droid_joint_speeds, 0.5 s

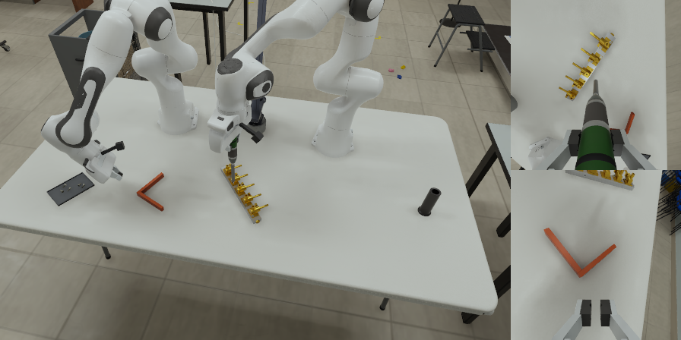R joints 27 24 -47 133 63 72 -7, 509 -404 118, 0 70 -71, 85 38 37, 9. L joints 4 -3 40 129 2 53 -66, 435 1 284, 0 -1 -100, 95 -31 1, 31. Camera 1295 227 1075, -69 -12 -72, -19 98 2

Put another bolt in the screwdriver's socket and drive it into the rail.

[-0.07, 0.19, -0.12, -0.13, -0.29, -0.43, -0.62, 0.89, 0.00, 0.10, -0.01, 0.20, -0.08, -0.28, 0.04, 1.00]
